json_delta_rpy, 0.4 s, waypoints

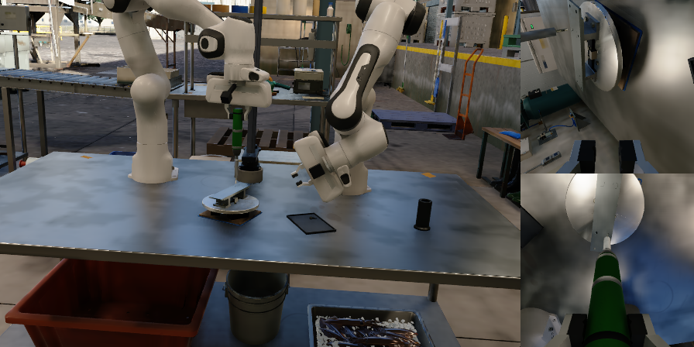R 350 -15 1061, -2 0 -100, -26 -96 1, 30. L 420 177 894, 0 -85 -52, 12 52 -85, 17. Camera 1883 149 1309, -96 -6 -27, -7 100 4

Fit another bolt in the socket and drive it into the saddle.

{"right": {"position": {"x": -0.1, "y": -0.5, "z": 0.4}, "grip": 0.00}, "left": {"position": {"x": -3.2, "y": 8.3, "z": -11.3}, "rotation": {"roll": 14.8, "pitch": -25.3, "yaw": -23.9}, "grip": 0.16}}
